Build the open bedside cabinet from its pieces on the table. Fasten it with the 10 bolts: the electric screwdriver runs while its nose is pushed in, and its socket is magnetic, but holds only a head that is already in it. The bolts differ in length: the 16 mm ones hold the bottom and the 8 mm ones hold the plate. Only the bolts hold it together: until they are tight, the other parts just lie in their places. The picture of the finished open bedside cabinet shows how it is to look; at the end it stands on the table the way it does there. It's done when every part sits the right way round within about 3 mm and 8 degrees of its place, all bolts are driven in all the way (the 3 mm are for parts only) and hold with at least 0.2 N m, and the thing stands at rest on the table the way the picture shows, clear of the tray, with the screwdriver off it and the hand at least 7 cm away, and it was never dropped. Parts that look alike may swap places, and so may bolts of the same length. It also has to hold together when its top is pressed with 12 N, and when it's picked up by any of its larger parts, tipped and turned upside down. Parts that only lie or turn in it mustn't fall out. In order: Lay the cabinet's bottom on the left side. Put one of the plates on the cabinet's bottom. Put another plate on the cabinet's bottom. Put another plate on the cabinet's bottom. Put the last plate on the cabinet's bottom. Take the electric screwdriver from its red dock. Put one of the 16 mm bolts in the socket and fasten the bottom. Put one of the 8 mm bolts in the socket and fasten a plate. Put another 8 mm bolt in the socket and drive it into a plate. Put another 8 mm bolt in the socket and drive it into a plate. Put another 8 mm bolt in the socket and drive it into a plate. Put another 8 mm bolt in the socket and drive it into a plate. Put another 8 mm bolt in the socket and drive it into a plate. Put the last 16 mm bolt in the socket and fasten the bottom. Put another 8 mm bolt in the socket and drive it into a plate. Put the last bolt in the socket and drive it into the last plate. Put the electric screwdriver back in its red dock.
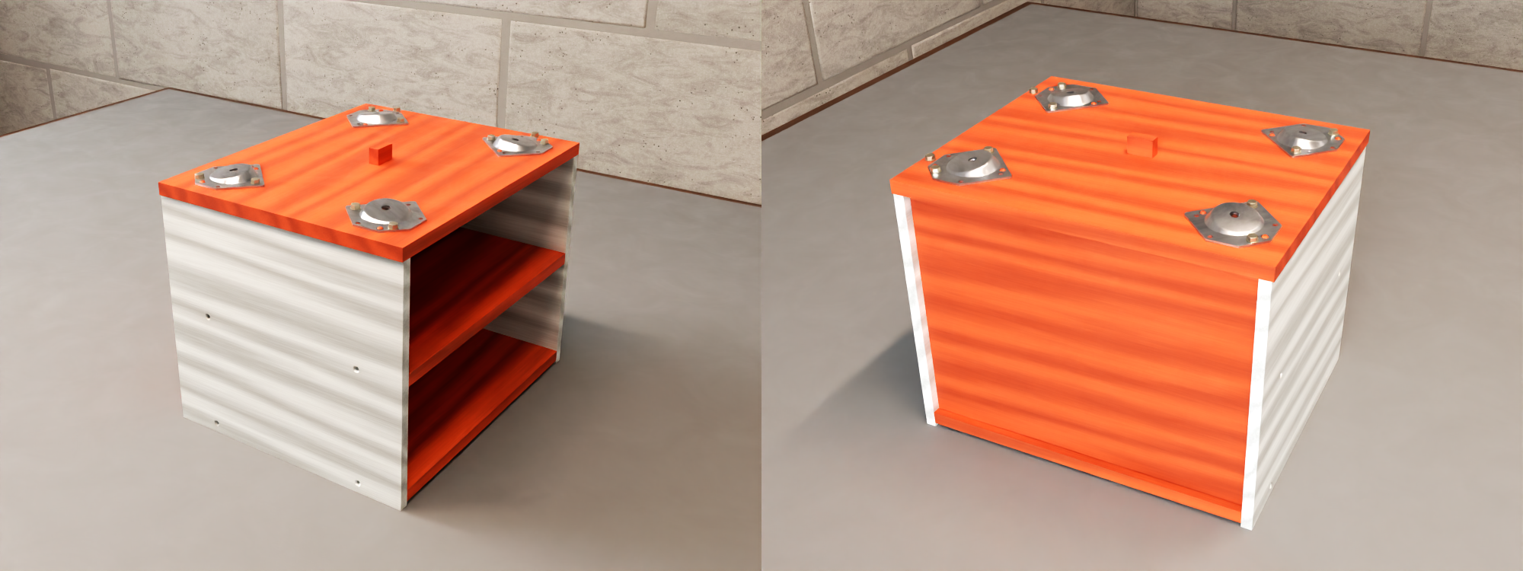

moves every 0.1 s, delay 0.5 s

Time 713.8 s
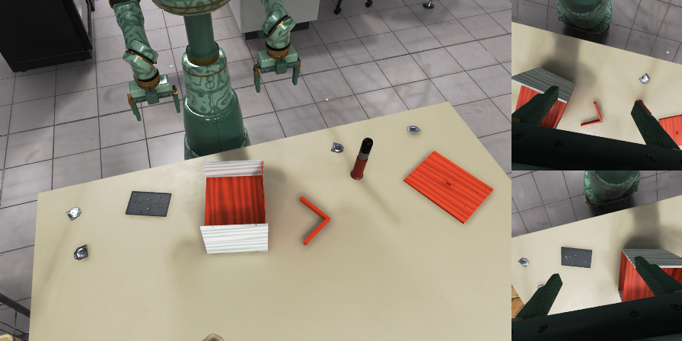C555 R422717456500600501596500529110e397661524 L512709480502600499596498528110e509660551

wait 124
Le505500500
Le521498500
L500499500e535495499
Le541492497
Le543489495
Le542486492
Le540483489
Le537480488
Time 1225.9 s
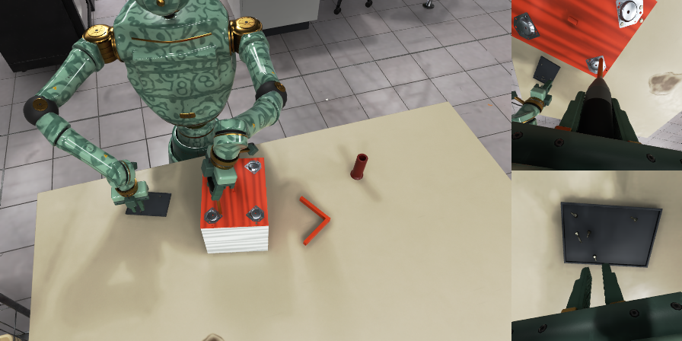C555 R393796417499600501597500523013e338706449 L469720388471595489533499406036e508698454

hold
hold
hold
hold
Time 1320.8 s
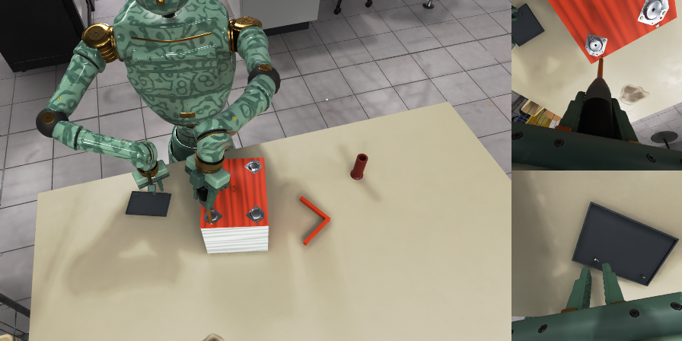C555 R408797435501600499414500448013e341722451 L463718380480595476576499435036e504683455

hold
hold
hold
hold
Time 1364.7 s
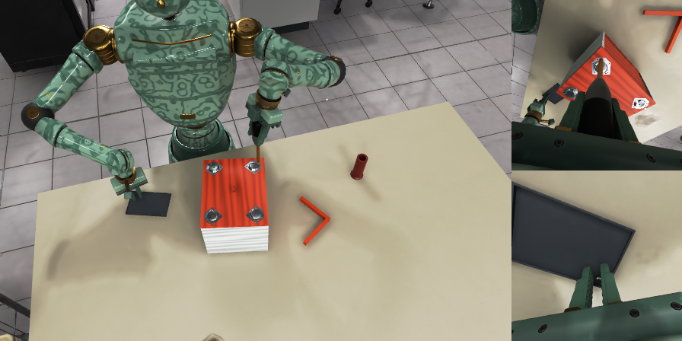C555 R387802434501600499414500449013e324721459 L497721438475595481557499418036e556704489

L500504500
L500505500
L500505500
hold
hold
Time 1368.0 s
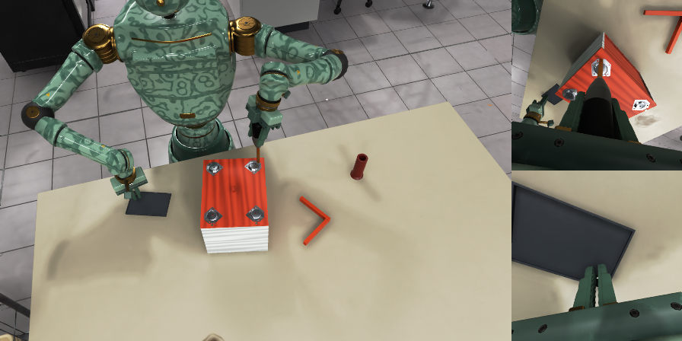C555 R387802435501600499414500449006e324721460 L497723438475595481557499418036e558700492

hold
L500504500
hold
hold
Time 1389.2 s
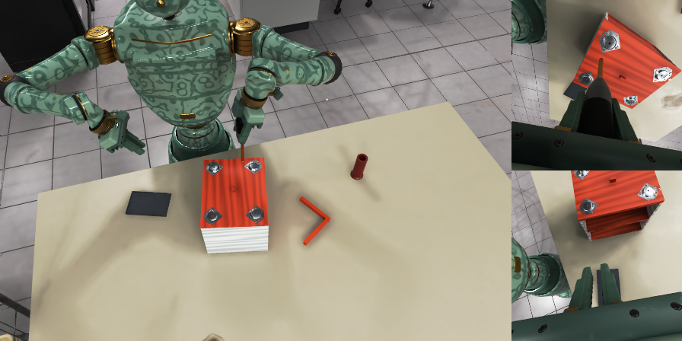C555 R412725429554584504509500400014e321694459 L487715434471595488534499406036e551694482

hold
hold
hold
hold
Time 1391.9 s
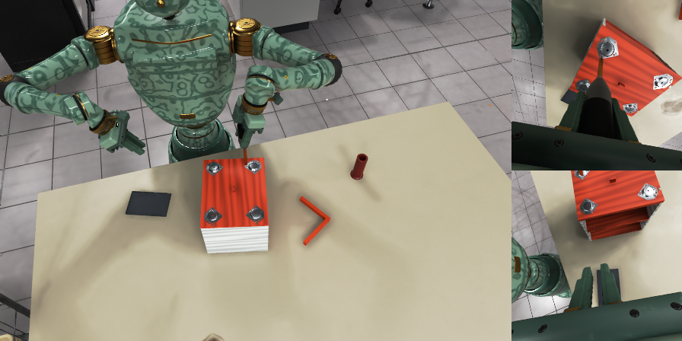C555 R412726429554584504509500400014e321694459 L487720434472595489534499406036e551696482

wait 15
L501499502
L501500502
L501500501
hold
L500500500
L500500500
L499500500
hold
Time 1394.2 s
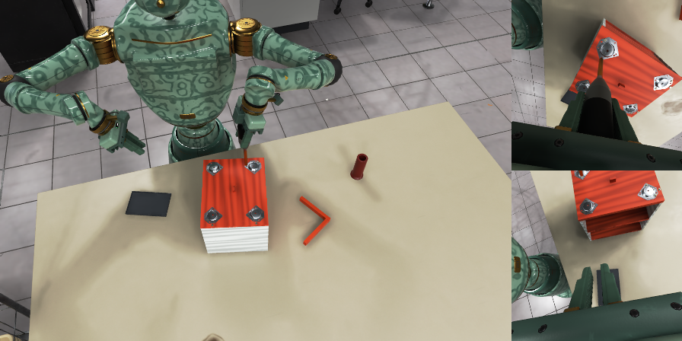C555 R412725429554584504509500400014e321694459 L487720434472595489534499406036e552696482

L498499501
L498499502
L499500502
L501500502
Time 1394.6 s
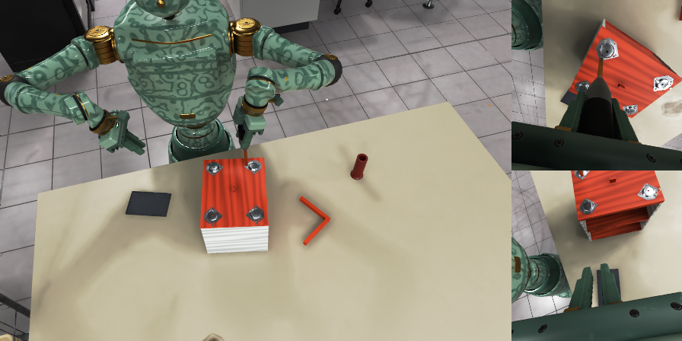C555 R412725429554584504509500400014e321694459 L487721434472595489534499406036e551696482

L502500502
L501500501
L501500500
L500500499500500500500
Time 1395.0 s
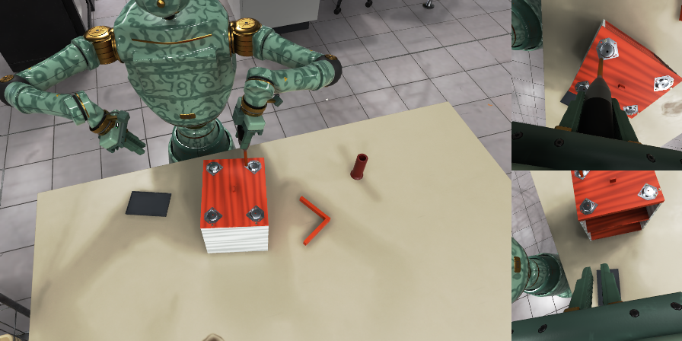C555 R412725429554584504509500400014e321694459 L487721434472595489534498406036e551697482

L499500499
L498500499
L498500500
L499499501
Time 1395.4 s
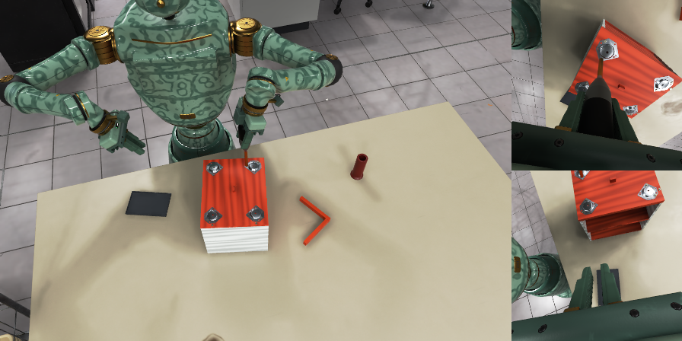C555 R412725429554584504509500400014e321694459 L488721434471595488534498406036e552697483

hold
hold
hold
hold
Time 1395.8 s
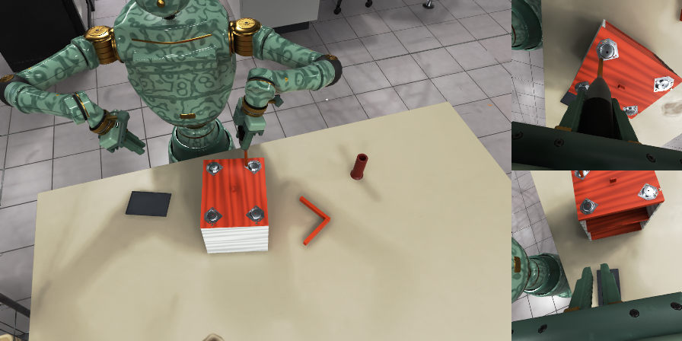C555 R412725429554584504509500400014e321694459 L487721434472595489534499406036e551697482

Le503491504
hold
L500501501
L499502501
L499503500
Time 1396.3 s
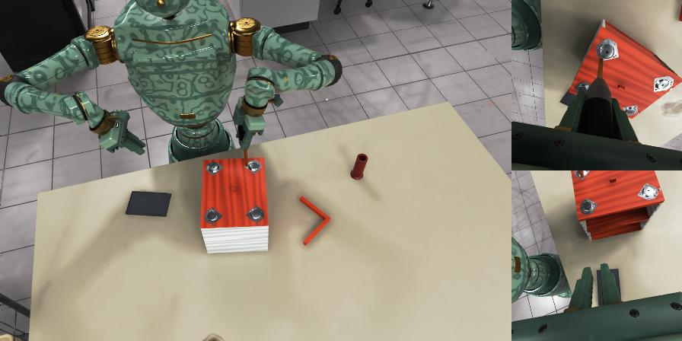C555 R412725429554584504509500400014e321694459 L487721434472595489534499406036e552697482

L499503500
L500503500
L500503500
L499503500
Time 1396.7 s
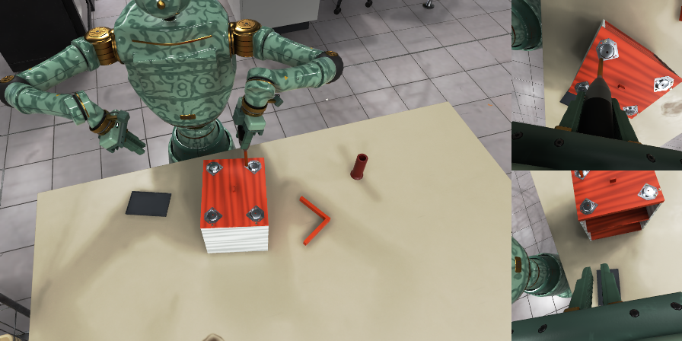C555 R412725429554584504509500400014e321694459 L487721434472595488534498406036e552694483

L499503500
hold
hold
Re499495502
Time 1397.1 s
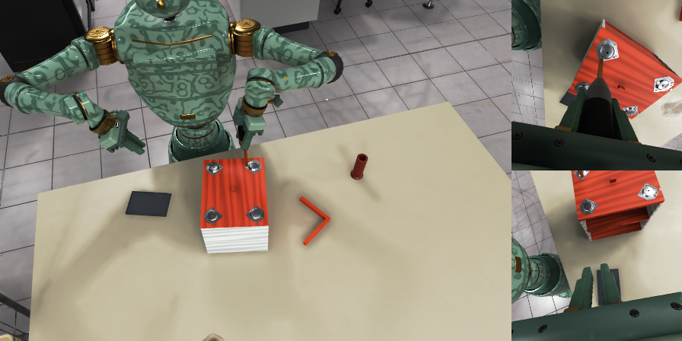C555 R412725429554584504509500400014e321694459 L487722434472595488534498406036e552695483

L499503500
hold
L499504500
L500504500
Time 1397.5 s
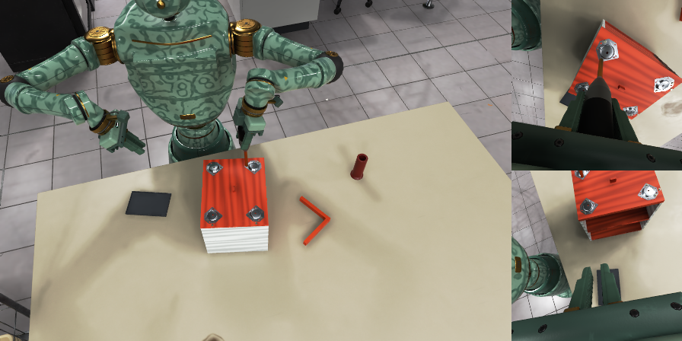C555 R412725429554584504509500400014e321694459 L487722434472595488534498406036e552695483

L500504500
hold
L499504500
hold
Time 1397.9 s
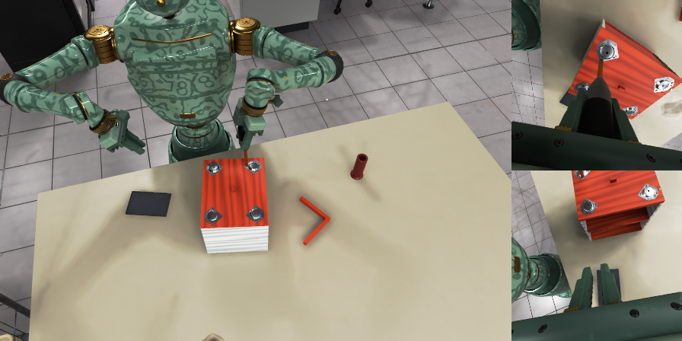C555 R412725429554584504509500400014e321693459 L487722434472595488534498406036e552694484

hold
hold
hold
hold
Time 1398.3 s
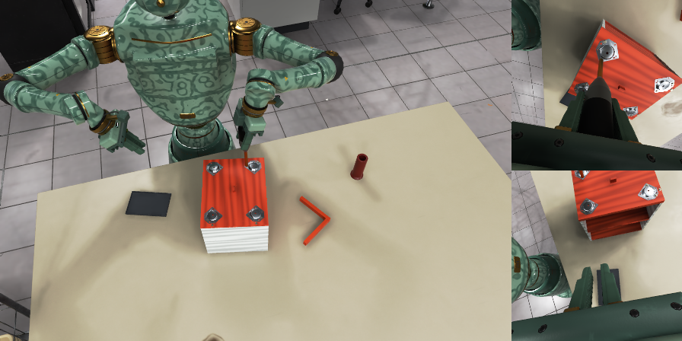C555 R412725429554584504509500400014e321693459 L487723434472595488534498406036e552695484

hold
L499504500
hold
hold
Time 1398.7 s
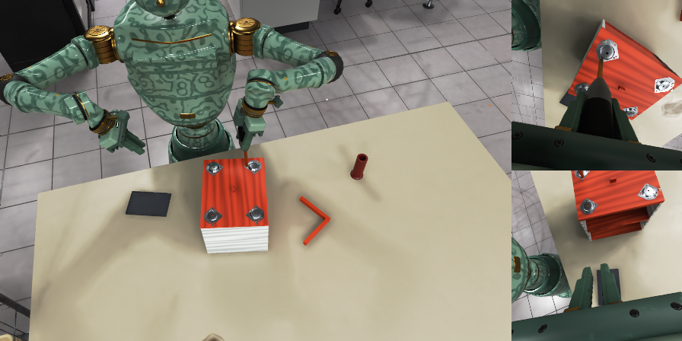C555 R412725429554584504509500400014e321693459 L487723434472595488534498406036e552695484

L499504500
hold
hold
hold
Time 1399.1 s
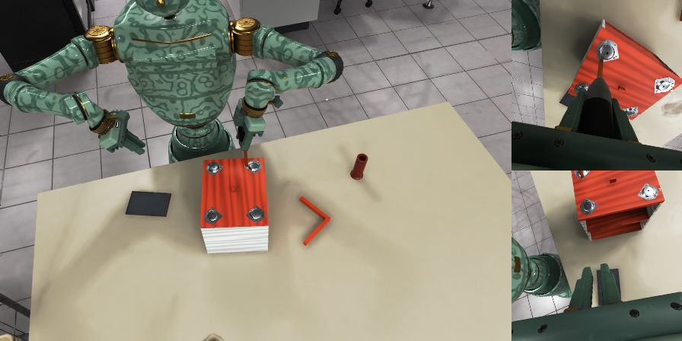C555 R412725429554584504509500400014e321693459 L487723434472595488534498406036e552695484

L499504500
hold
hold
hold
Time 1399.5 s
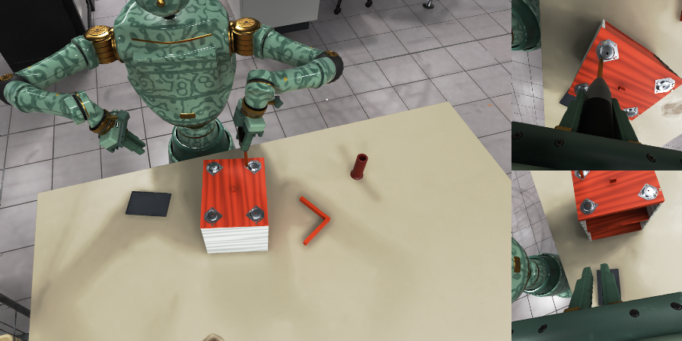C555 R412725429554584504509500400014e321693459 L487723434472595488534498406036e552695484

hold
hold
hold
hold
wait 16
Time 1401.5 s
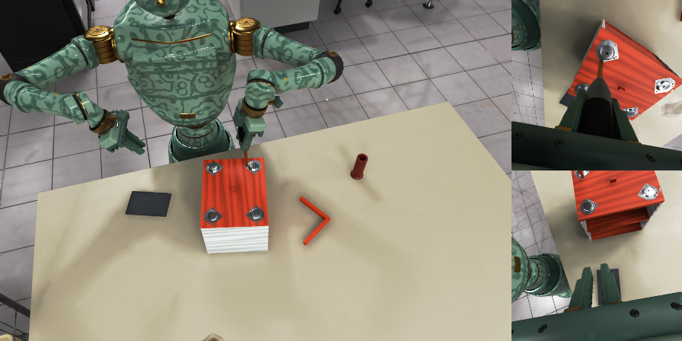C555 R412725429554584504509500400014e321693459 L487723434472595488534498406036e552695484

hold
hold
hold
hold
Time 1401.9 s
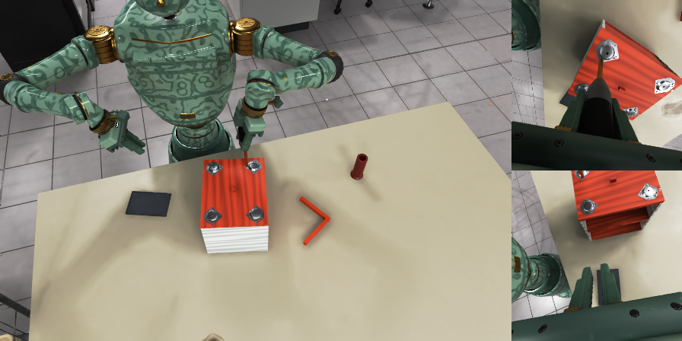C555 R412725429554584504509500400014e321693459 L487723434472595488534498406036e552695484

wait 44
R495500498499500501540 L499499500
R485501494498501503540 L500490501
R473502490497502505537 L501483497
R462503486495503508500 L504475492
R455505484493504511500 L510477482
R451507483491505513500 L516485470
R450507482491506514500 L522493462
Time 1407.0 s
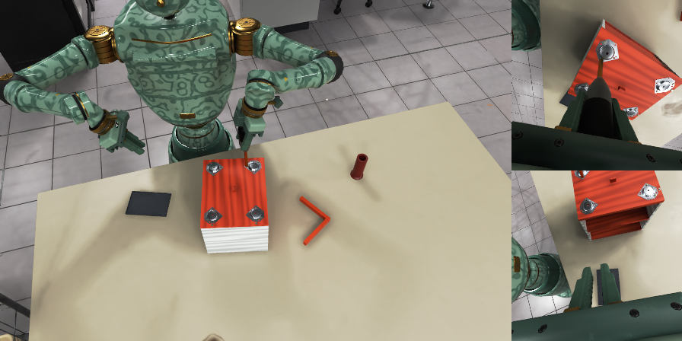C555 R411726428553585503509499400040e319693460 L487722434472595488534498406036e552694484

R448505482490506515500 L527496461
R448503484490505515500 L533498469499501500500
R446502484490506516500 L542498480
R446502483490506516500 L549498493
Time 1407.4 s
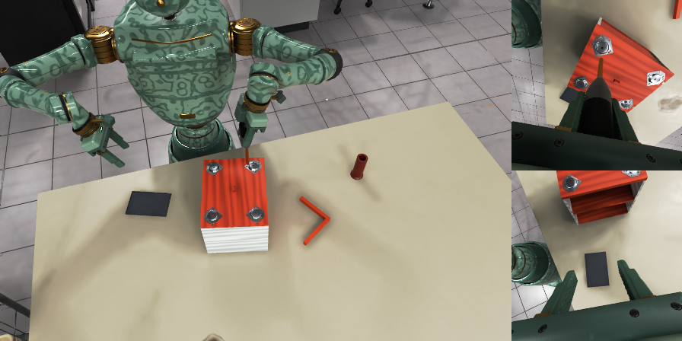C555 R394727422542591494504491400062e313690466 L491714428471595489534499406036e550690481

R445503483490506516500 L552499504
R445503484490506516500 L552500510
R446501484490505515500 L552499512
R447501484491505514500 L551499513500501500500
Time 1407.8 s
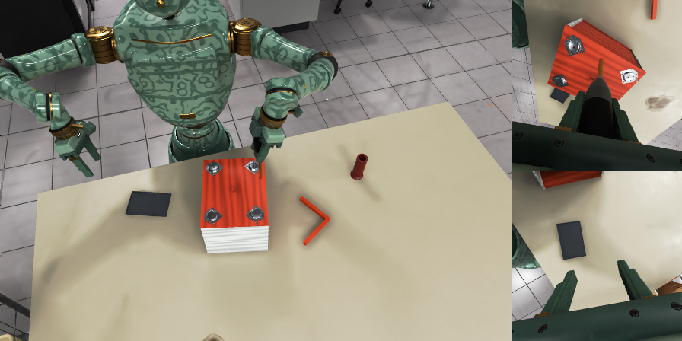C555 R372730414521595477500477403062e307689474 L503713414471595489532499405036e547690478

R450502485492505512500 L549500514
R457502487494504510500 L549500513
R469502491496502507500 L548498512
R481502494497501504500 L547498511500501499500
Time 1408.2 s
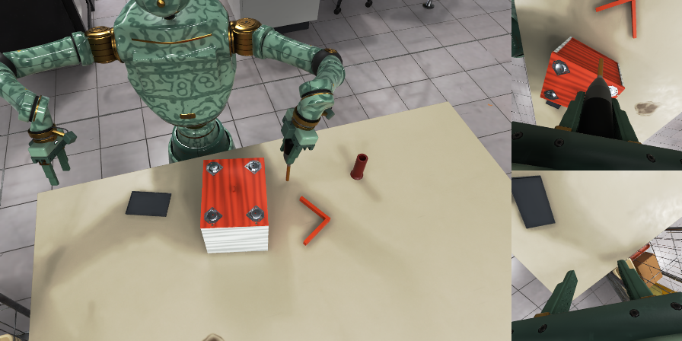C555 R348731406498593463498463407062e302689480 L525713415471595488533499405036e553691485

R491501498 L548499511
L548500512
L550501514500500500500
L546505519
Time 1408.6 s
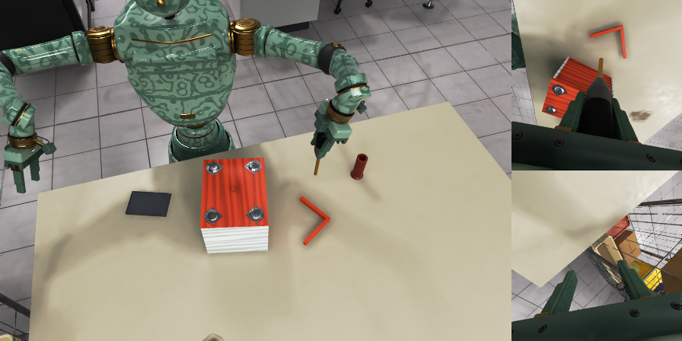C555 R329732399481587454499453412062e300691484 L547713421470595489532499405036e557691491

L540511526500501499500
L531516533
L522520538
L515523540
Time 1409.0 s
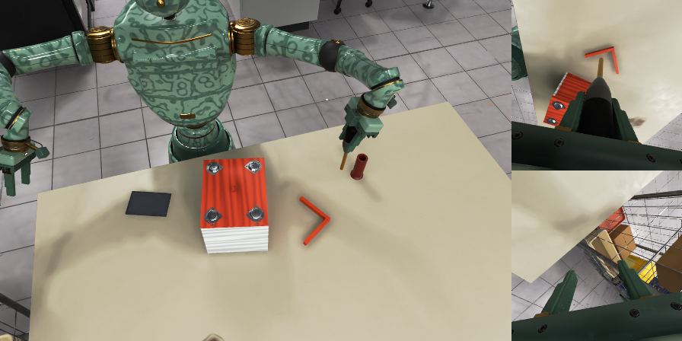C555 R325732398479586453500452412062e299692485 L568713426470595489531499405036e557690491

L512526541
L511526537500501501500
L510524530
L508520521
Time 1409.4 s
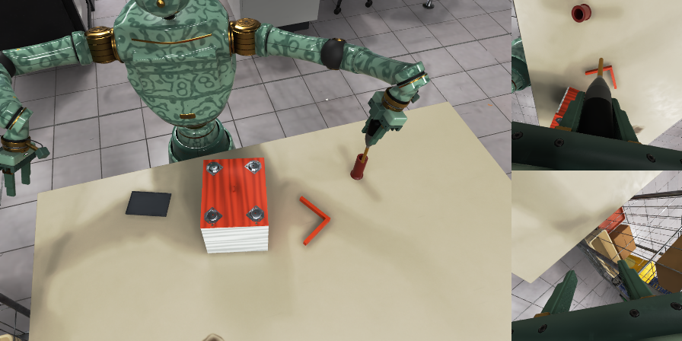C555 R325732398479586453500452412062e299692485 L583719438470595489530498405036e562694501

L505517512
L503512505
hold
L500500501
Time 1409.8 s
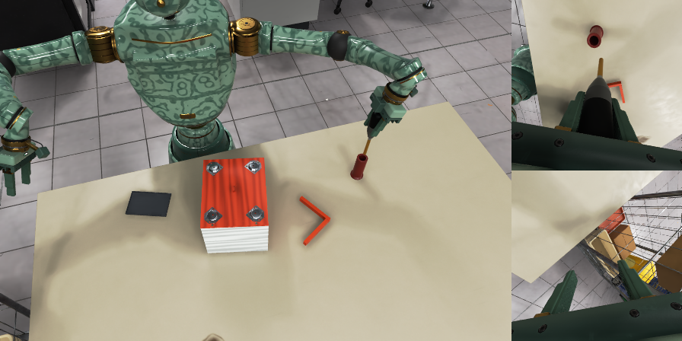C555 R325732398479586453500452413062e299692485 L589730454470595489529498404036e567699519

hold
hold
hold
hold
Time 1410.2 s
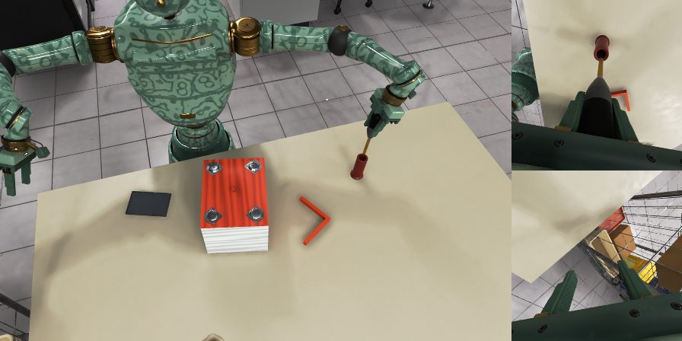C555 R325732398479586453500452413062e299692485 L591738458470595490529499404036e567699522

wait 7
L500505501
L499513502
L499520503
L500524503
L500528502
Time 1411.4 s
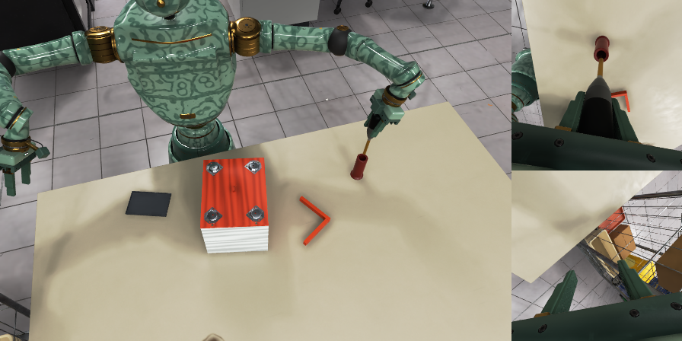C555 R325732398479586453500452413062e299692485 L591738459470595490529499404036e567699522

L499530501
L500531501
L500530501
L501525500
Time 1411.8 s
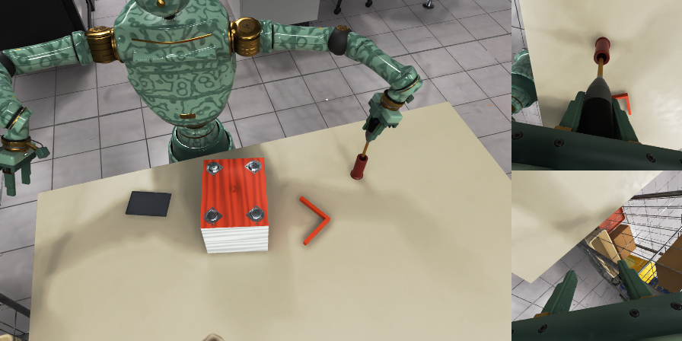C555 R325732398479586453500452413062e299692485 L590745459470595490529499404036e567700524

L501519500
L500510500
hold
hold
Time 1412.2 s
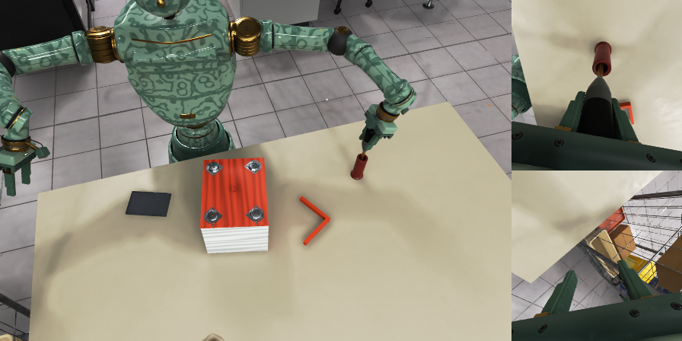C555 R325732398479586453500452413062e299692485 L590758459470595490529499404036e567702524

hold
hold
hold
L500500501
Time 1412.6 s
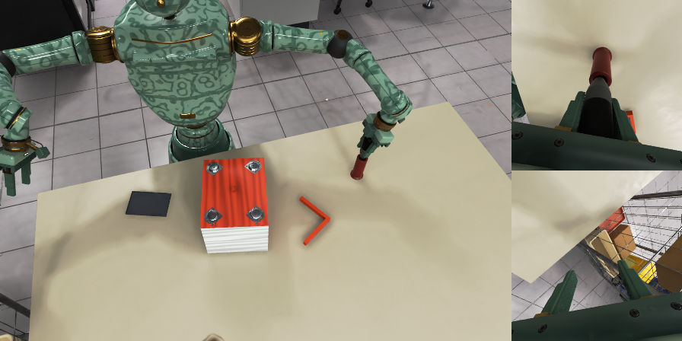C555 R325732398479586453500452413062e299692485 L591766459470595490529499404036e567704523

L500503501
L500504501
L500504500
L500503500
L499503500
L499504501
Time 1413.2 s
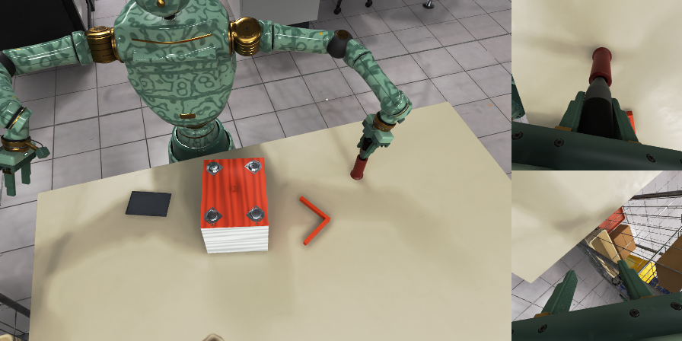C555 R325732398479586453500452413062e299692485 L591767459470595490529499404036e567704523

L500504501
L500503501501500500500
L500499501
hold
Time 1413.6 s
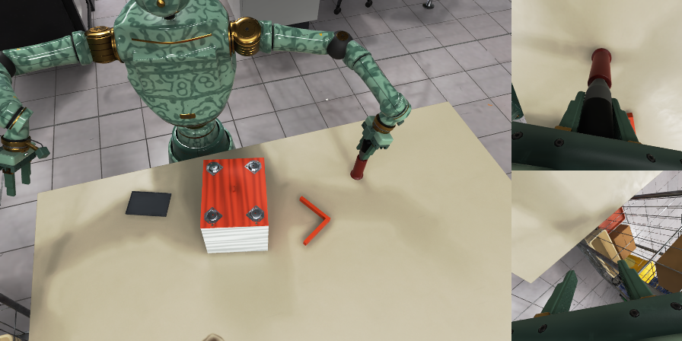C555 R325732398479586453500452413062e299692485 L590769459470595489529498404036e567704523

L500499501500500500500
hold
hold
hold
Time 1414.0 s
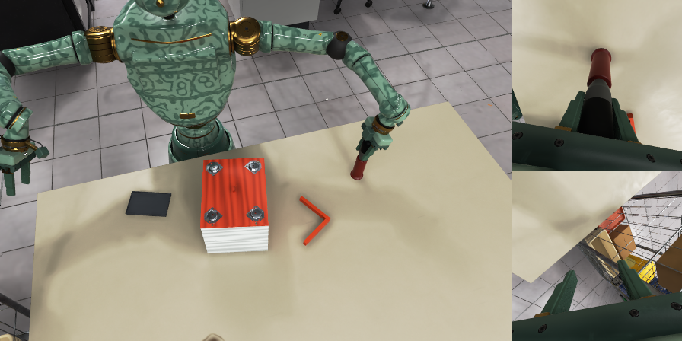C555 R325732398479586453500452412062e299692485 L590769459470595490529499404036e567704523

hold
L500500501500500500514
L500500501501500500510
hold
L500499500
L500499500500500500520
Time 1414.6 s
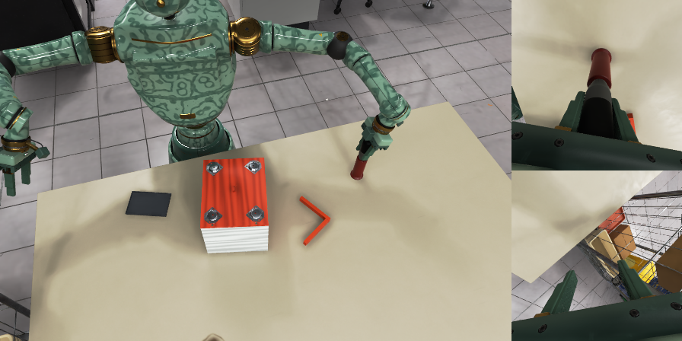C555 R325732398479586453500452413062e299692485 L590769459470595489529499404036e567704523

hold
hold
hold
L501497501
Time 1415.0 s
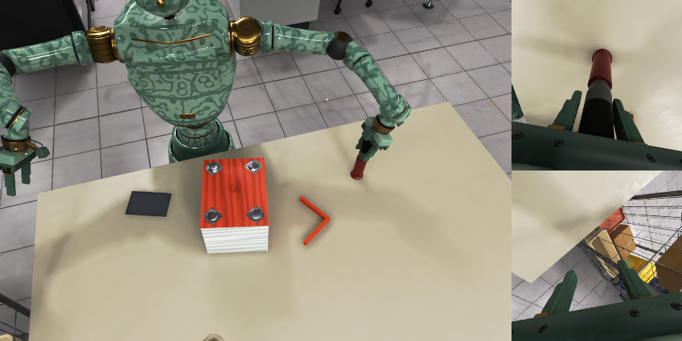C555 R325732398479586453500452413062e299692485 L590769459470595490529499404046e567705522

L504487502
L508477502
L510469502
L510465502
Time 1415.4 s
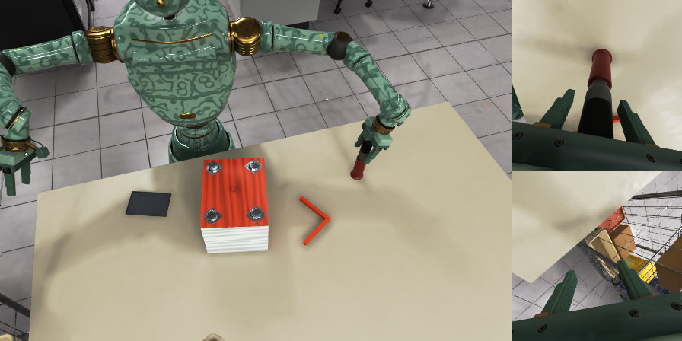C555 R325732398479586453500452413062e299692485 L590769459470595490529499404066e567705522

L511463504
L511464505
L509471504
L506480503
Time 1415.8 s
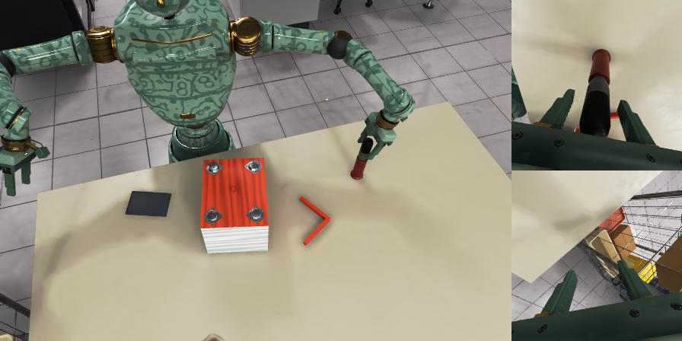C555 R325732398479586453500452413062e299692485 L593760460470595490529499404066e567703522

L503490501
hold
hold
hold
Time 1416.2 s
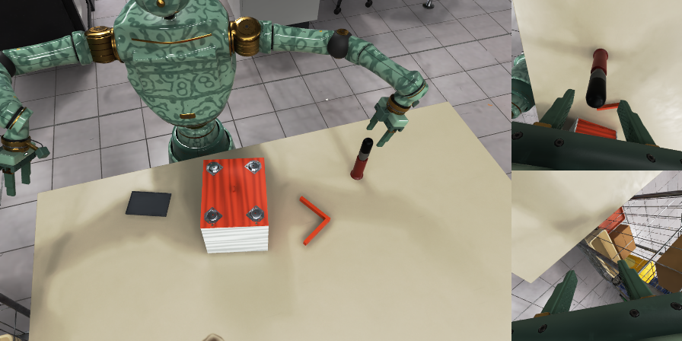C555 R325732398479586453500452413062e299692485 L598746461470595490529499404066e567701520

hold
hold
hold
hold
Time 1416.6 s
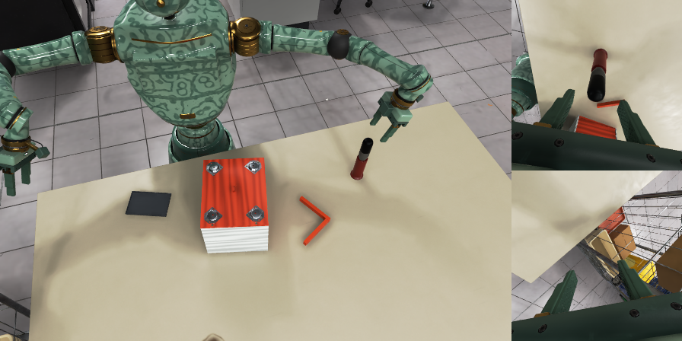C555 R325732398479586453500452413062e299692485 L599743461470595490529499404066e567701519

hold
hold
hold
hold
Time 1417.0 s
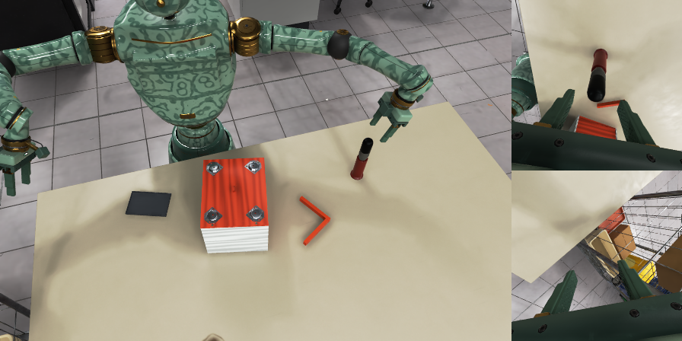C555 R325732398479586453500452413062e299692485 L599743461470595490529499404066e567701519

hold
hold
hold
hold
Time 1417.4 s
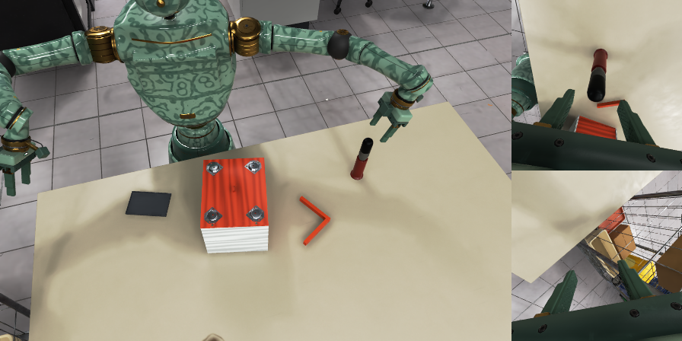C555 R325732398479586453500452413062e299692485 L599743461470595490529499404066e567701519

done
